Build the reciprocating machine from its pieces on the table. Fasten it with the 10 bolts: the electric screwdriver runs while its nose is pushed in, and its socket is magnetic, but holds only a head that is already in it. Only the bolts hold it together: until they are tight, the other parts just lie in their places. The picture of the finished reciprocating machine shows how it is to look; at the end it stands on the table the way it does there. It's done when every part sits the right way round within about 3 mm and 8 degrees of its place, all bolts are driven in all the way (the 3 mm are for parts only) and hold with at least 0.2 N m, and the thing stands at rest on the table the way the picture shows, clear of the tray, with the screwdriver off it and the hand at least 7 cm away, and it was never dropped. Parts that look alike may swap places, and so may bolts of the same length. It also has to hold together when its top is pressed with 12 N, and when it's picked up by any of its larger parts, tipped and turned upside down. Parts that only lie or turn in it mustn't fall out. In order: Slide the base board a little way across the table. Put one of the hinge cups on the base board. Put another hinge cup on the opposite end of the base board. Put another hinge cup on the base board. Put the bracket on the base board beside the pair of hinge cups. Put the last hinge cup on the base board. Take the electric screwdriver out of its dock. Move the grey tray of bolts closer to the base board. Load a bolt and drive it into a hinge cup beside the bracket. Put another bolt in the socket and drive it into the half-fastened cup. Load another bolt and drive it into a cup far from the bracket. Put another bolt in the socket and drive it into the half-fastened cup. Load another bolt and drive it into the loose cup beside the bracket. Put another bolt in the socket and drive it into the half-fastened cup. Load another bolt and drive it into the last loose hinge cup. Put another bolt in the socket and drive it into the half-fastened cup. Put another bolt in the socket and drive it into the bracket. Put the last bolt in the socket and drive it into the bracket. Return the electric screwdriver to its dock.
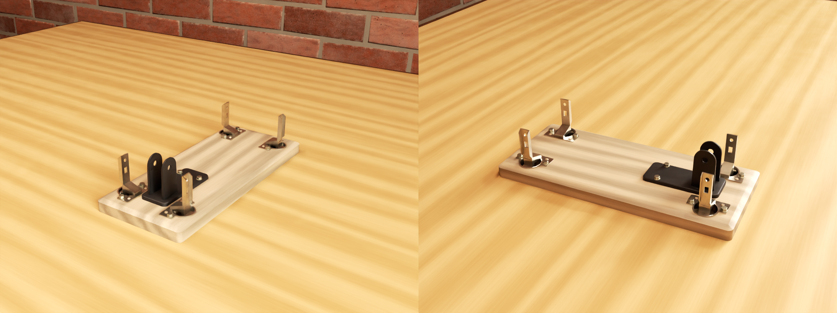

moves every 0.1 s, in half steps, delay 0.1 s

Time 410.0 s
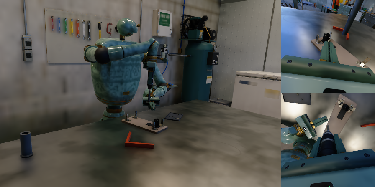C512 R518549559499600501494501400033e451509534 L524588558509518402400500491002e551576677

R531492498
R515494500
hold
hold
hold
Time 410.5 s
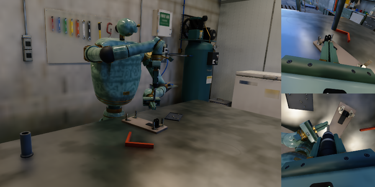C512 R524548558500600500494500400033e457508537 L525587558511516402401500489002e549577678

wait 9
R500498500
hold
hold
hold
hold
hold
hold
hold
hold
R500506500
R500516500
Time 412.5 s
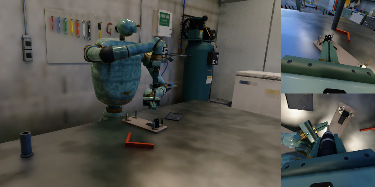C512 R524548558500600500494500400033e457509537 L525588558511516402401500489002e549577678

R500522500
R500524500
R500520500 L501498502
R501512502
R501504502
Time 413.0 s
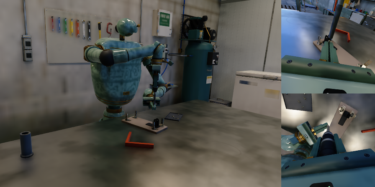C512 R525554558499600500494500400033e457513537 L525587558511517402401500489002e549577678

R500504500
R498506501
R498506501
R499508502
R499512502
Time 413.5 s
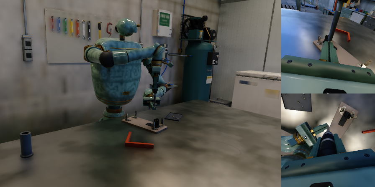C512 R525556558500600500494500400033e457514537 L525588558511517402401500489002e549577678

R498512501e500518500
R498510501
R498508501
hold
R498502501
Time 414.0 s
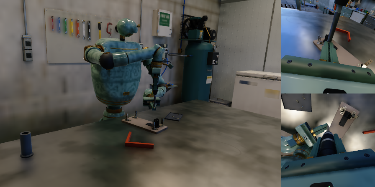C512 R525558558500600501494501400033e457516537 L525588558511518402401500489002e550577678

R499498502
R499496502
R499494502 L498496501498500501500
hold
hold
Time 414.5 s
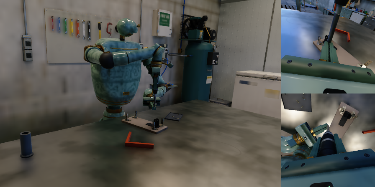C512 R525557558500600500494500400033e457515537 L525587558511516402401500489002e550578678

hold
hold
hold
hold
hold
hold
hold
hold
L500498500
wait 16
L500500500500500500514
L500500500500500500510
hold
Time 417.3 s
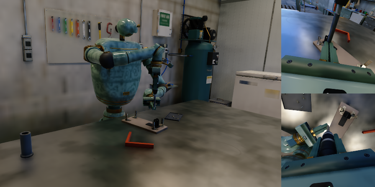C512 R525557558500600500494500400033e457515537 L525588558511516402401500489014e550578678

R500496500 L499498502
R500492500
R500488500
R499482498 L499498504
R503476495 L499496513
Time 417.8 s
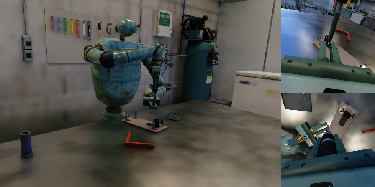C512 R525555558500600500494500400033e457515537 L525587559511516402401500489012e550578678

R508476485 L503490526500498506503
R515484471 L510480539502498516500
R522496453 L522472550505494526494
R530512436 L533464560506492538500
R533522431 L537460562507488550500
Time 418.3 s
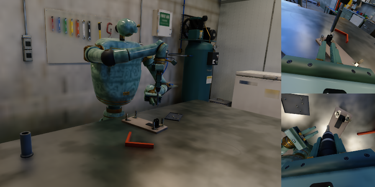C512 R529552549499600501494501400033e459512538 L529583569511521403402485486008e553576686

R534526433 L543456561509486556500
R528532441 L543460553510482561500
R522540453 L539470543511478565500
R514544467 L534484532512474569500
R506542484e507532512 L529494521514468575500
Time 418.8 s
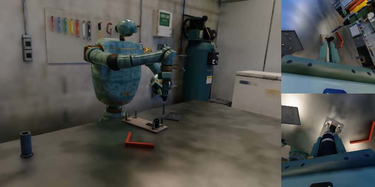C512 R537562533499600501494501400033e466518543 L540573583511536407429437468008e560570699

R501536496 L525500516514464577500
R498526501 L524504514516462574500
R499514502 L524504512515458573500
L523504510515454571500
L522504511516452568500
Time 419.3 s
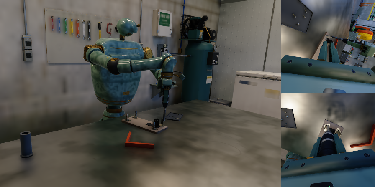C512 R537570532500600500494500400033e467524544 L547574587509556418502417444008e557571698

L522502513516448566500e481520462
L522502513517446564500
L522502513517442562500
L522502513517440557500
L523502515517438556500
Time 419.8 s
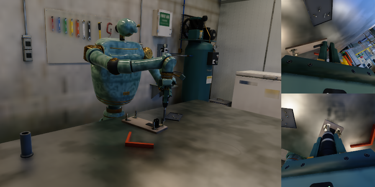C512 R537570532500600500494500400033e467524544 L552575590508573432574450455008e553575688

L523502515518434553500
L522502513518432551500e511488464
L522502513517430547500
L523502515518428545500
L523502515520426542500
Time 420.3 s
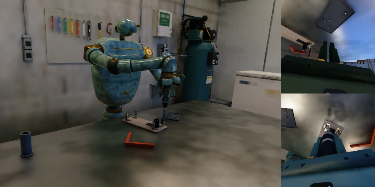C512 R537570532500600500494500400033e467524544 L559576594506588452599501515008e558571678

L520502513521424538500
L518506512519422534500e540462485
L514516507519422532500
L508526498520422528500
L501536489521420523500e513478470
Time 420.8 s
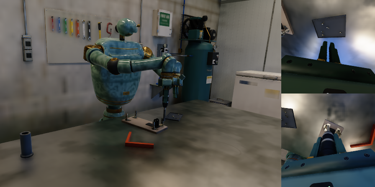C512 R537570532500600500494500400033e467524544 L564579596504596472565519574008e567563675

L498546484520418520500
L492550479519418516500
L492552479518422512500e489498459
L491554484517432510500
L493552488514448507500
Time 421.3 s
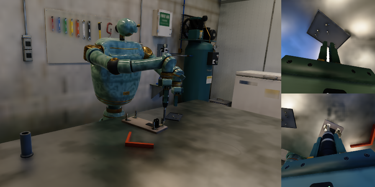C512 R538570532500600500494500400033e467524544 L563593591501600494493506600008e567559665

L495546491509464502500
L495536495504480501500
L496524499
L498514501e488514503
L501506502498500499500
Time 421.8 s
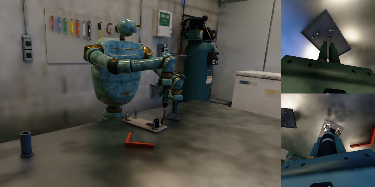C512 R538570532500600500494500400033e467524544 L562603589500600501470499595008e563561660

hold
hold
hold
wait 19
R498500501 L498500501
R499504502 L499506502
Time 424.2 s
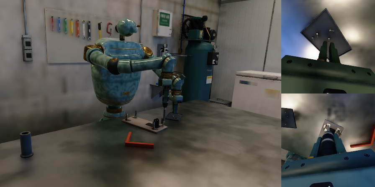C512 R537570532500600500494500400033e467524544 L562604589500600500470500595008e562563661

R499510502 L501512502
R501514502 L501518504
R500514500 L499518504
R498510501 L499514502
R499506502 L500510500
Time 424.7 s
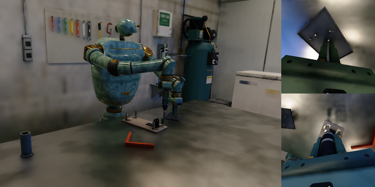C512 R538574532500600501494500400033e467526545 L563608590500600500470500595008e561564662

R498504501 L498508501
R500502500 L498504501
R498502501
R499502502 L498500501500500500492
R498502501
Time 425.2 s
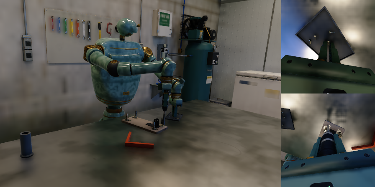C512 R537575532500600500494500400033e466527545 L562610590500600500470500595006e561565662

hold
L500500500
hold
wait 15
R501498502 L500498500
R501500502 L498490501
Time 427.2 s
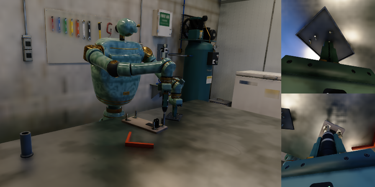C512 R537576532500600500494500400033e466527545 L562610590500600500470500595002e561565662

R500502500 L498478501500502500500
R498506501 L495470497498510501500
R499508502 L490466494496520499500
R501508502 L483468490491538498500
R500510500 L478474487489554497500e494506500
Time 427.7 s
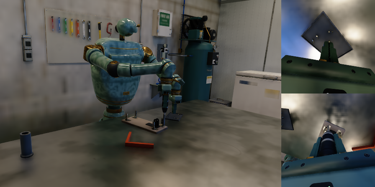C512 R537577532500600500494500400033e467528545 L560602588501600496486504599002e563563661

R500508500 L475486484486568493500
R500508500 L472492481485578492500
L470494479484582488500
R501508502 L470496479482584486500
L470496481483582484500
